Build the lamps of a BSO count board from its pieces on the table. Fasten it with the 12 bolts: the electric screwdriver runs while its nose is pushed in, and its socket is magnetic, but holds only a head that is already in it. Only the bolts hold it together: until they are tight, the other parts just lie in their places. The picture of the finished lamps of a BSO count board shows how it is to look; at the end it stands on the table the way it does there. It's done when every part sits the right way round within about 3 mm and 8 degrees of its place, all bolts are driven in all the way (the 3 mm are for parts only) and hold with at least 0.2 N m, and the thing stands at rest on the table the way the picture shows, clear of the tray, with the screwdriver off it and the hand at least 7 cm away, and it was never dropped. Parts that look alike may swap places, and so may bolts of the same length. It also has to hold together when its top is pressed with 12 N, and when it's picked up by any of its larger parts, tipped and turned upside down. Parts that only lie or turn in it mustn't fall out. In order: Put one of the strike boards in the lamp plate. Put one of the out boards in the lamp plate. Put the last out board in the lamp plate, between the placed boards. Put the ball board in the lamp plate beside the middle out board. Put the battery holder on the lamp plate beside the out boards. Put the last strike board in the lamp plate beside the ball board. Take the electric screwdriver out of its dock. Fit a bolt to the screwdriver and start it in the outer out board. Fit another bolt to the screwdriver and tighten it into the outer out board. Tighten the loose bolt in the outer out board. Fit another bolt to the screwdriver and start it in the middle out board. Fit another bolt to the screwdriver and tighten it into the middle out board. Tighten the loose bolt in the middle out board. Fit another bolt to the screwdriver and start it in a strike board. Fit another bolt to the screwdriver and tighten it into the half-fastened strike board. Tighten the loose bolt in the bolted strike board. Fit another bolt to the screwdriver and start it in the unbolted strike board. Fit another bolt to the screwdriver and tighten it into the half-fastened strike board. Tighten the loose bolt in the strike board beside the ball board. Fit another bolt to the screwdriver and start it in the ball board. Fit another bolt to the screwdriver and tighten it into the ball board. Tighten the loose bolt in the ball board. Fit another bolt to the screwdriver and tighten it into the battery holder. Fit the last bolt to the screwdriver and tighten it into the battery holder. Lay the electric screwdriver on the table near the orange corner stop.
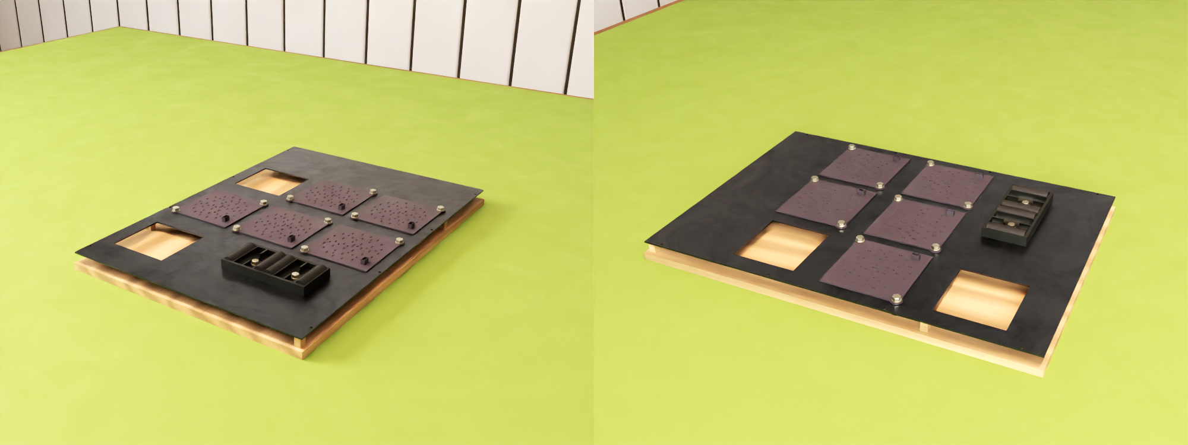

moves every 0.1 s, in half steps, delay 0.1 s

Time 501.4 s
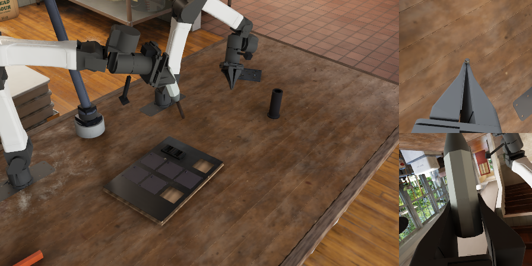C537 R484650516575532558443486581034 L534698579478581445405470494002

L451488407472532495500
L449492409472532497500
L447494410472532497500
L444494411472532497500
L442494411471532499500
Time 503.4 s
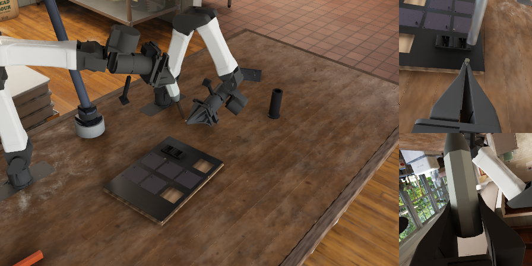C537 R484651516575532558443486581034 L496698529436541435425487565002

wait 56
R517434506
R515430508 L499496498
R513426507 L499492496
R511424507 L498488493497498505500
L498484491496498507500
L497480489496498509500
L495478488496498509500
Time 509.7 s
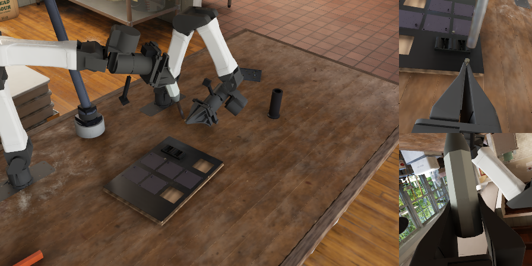C537 R484651516575532558443486581034 L496697528435538434425486565002

L495480488496498509500
L496480491496498509500
L496484491496498507500
L496486491
R511424505 L498490491498500500500
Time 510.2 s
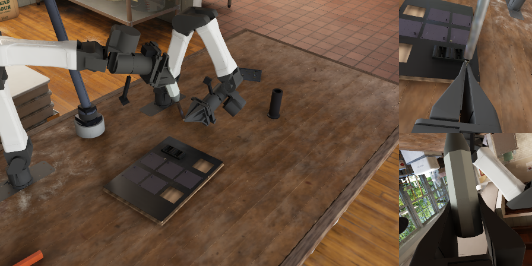C537 R484651516575532558443486581034 L495694526434533433426483565002

R511426505 L500490492500502494500
R511430505 L502488492503502488500
R511436505504498474500 L503486495506504485500
R509440504506498477500 L501482494508502484500
R509446506505498479500 L501480494509502482500
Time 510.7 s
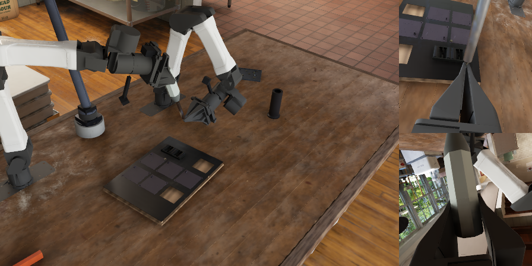C537 R484651516575532557444486582034 L494694526435542437426485566002

R508450508505498481500 L499478496508500485500
R509452506 L499480496505498489500
R509450506 L499482496503496495500
R509448506 L499484496500498498500
R509446506 L497488495
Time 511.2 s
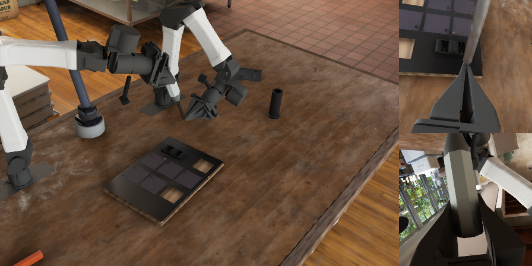C537 R484651516575532558444486581034 L494694527439552441426487565002

R511442507505498479500 L497490495498498501500
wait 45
R511438507
R511436507504498476500
R511434507
R513432507504498474500 L497490495498500501514
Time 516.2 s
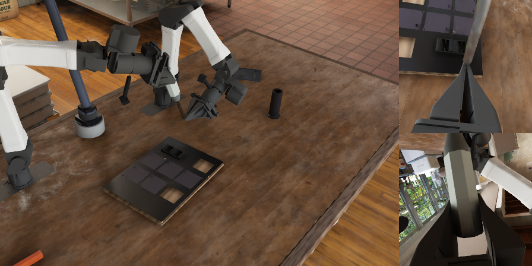C537 R484651516575532557444486581034 L494694527439552441425487565002

R511430507 L499490496498498501510
R511424505505498472500 L501490496
R507416504 L503492497
R504410499 L502494499498500500500
R497406489503504474500 L508496502500500500500
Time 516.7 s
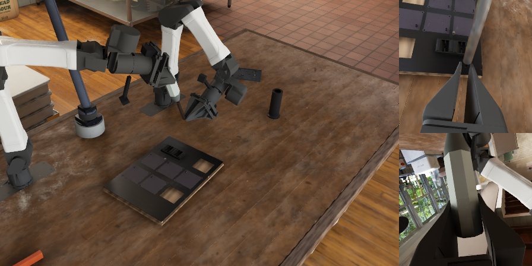C537 R484651516575532557444486582034 L494693527439552441425487565012

R487410478500508475500 L511496507
R472426464496516483500 L513496507500500498500
R456444454490520489500 L505496503500502498500
R444462453486524497500 L481498485500506498500
R438480451484524504500 L457502464500510498500
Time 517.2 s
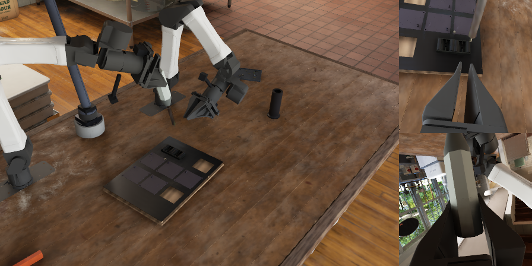C537 R475651509578542546454488588034 L495692527439552441426487566012

R440492452482524506500 L435510438500514498500
R447496458483522504500 L422518424498516500500
R460494469485518500500 L419528422497516503500
R481490479491514494500 L425530429497516505500
R502484492497510487500 L440526443498512508500
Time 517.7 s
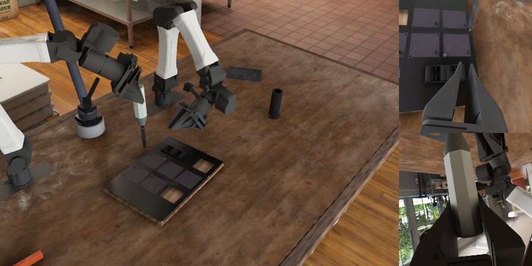C537 R462660499574561526470496595034 L481697513433553448434489574012

R516480500501508482500 L457524460500508508500
R522474504
R526466504 L486510490
R526458504504502476500
hold
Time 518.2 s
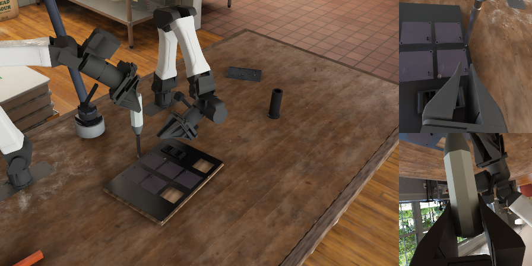C537 R461666498573564523473497596034 L476700508430551450437488577012

hold
hold
hold
hold
hold
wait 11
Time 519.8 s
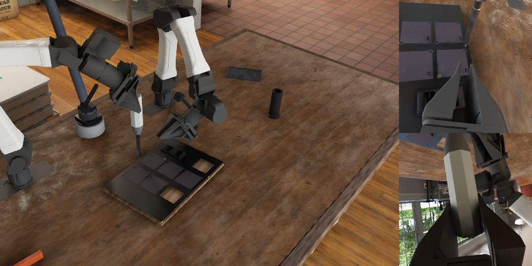C537 R461666498573564522473497596034 L476700508430551450437488577012

hold
hold
hold
hold
hold
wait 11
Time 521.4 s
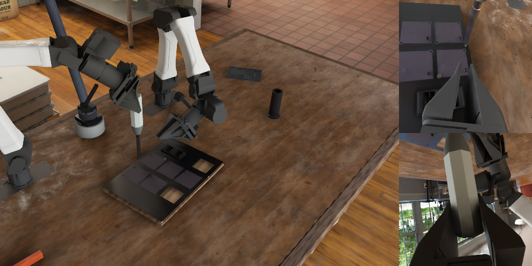C537 R461666498573564522473497596034 L476700508430551451437488577012

hold
hold
hold
hold
hold
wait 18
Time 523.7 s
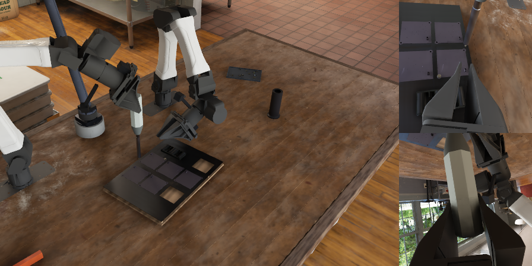C537 R461666498573564522473497596034 L476700508430551451437488577012

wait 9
R528452505506500477500
R528456505
R527460507
R525464506505500479500
R526466504
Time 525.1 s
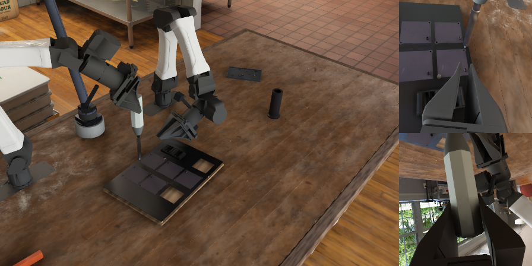C537 R461667498573564523473497596034 L476700508430551451437487577012

R527464507
R529464507
hold
R529460507
hold
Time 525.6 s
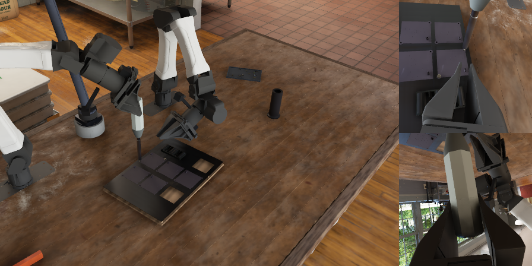C537 R462669498573564523473497596034 L476700508430551451437487577012

hold
hold
hold
hold
hold
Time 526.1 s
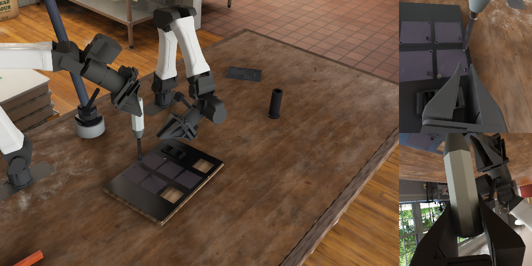C537 R462669498573564523473497596034 L476700508430551451437487577012

hold
hold
hold
hold
hold
